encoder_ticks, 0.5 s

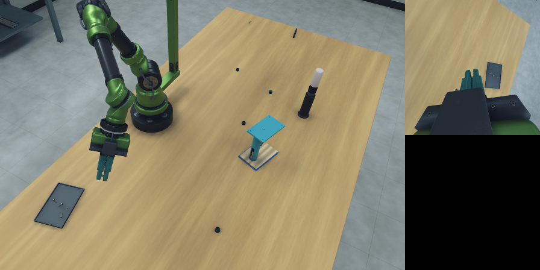R joints -44 -27 -92 113 -78 60 16, 151 -427 980, 1 -55 -84, -80 -51 32, 6. Camera 613 -773 1724, -30 61 -74, 87 48 4
1547,1738,998,3333,1162,2734,2235,6

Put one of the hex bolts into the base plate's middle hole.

1595,1889,1210,3447,1076,2681,2624,0
